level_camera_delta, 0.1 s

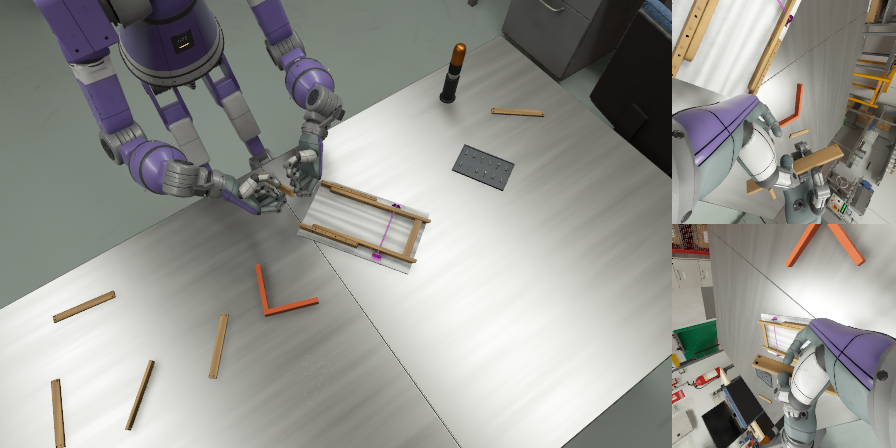R -144 898 552, 93 -11 36, 27 87 -42, 5, tips 18 33 106, 19 62 108, 6 45 63, -10 43 56. L -136 931 575, -62 -17 -77, -27 -87 42, 18, tips 17 -24 107, 17 -70 108, 6 -44 75, -10 -40 66. Base. Camera 1100, -3 89 45, 100 3 0

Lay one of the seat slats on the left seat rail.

R500500500500500500495t501509496i501493497m500500500r500500500 L496498500t500499500i500500500m500500500r500500500
